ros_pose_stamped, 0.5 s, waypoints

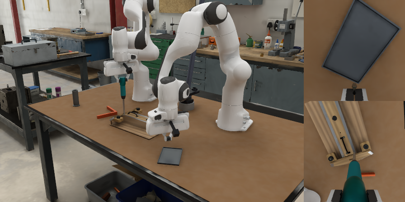R 431 -116 258, 1 4 -100, 97 -26 0, 34. L 518 301 70, 0 1 -100, 89 -45 -1, 2. Camera 1456 1135 686, -67 -67 -33, -70 71 -1
right_pose: {position: {x: 0.4310, y: -0.1163, z: 0.2585}, orientation: {x: -0.792, y: -0.610, z: -0.017, w: 0.013}}
right_gripper: {position: 0.0341}
left_pose: {position: {x: 0.5183, y: 0.3010, z: 0.0704}, orientation: {x: -0.853, y: -0.522, z: -0.001, w: 0.004}}
left_gripper: {position: 0.0019}

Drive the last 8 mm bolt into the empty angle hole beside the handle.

right_pose: {position: {x: 0.4302, y: -0.1170, z: 0.2521}, orientation: {x: -0.793, y: -0.610, z: -0.015, w: 0.010}}
right_gripper: {position: 0.0002}
left_pose: {position: {x: 0.5235, y: 0.2883, z: 0.1285}, orientation: {x: -0.767, y: -0.639, z: 0.061, w: -0.017}}
left_gripper: {position: 0.0004}
